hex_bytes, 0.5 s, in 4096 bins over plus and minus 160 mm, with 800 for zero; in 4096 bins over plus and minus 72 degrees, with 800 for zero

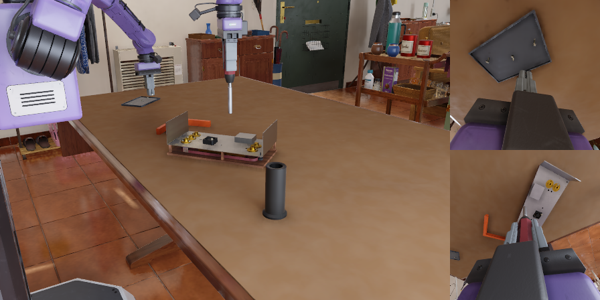R 10 166 1091, 0 100 0, 17 0 -98, 28. L -313 353 1637, 6 99 -11, 86 0 51, 2. Base. Camera 1155, -1 35 94, 100 2 0

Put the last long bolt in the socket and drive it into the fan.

7815F87AD7F6802794FFF2A79988A3816641850FFF800800800
